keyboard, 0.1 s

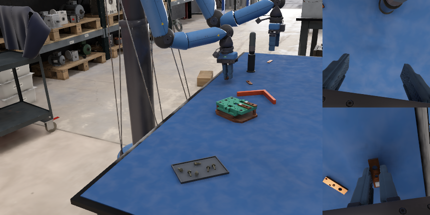R 315 526 1605, 7 100 -4, -81 8 58, 16. L 570 407 1702, 0 100 0, 49 0 87, 94. Base. Camera 559, -2 39 92, 100 6 0

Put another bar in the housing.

R> a1 r10 s16 k2 e3 l3 x16
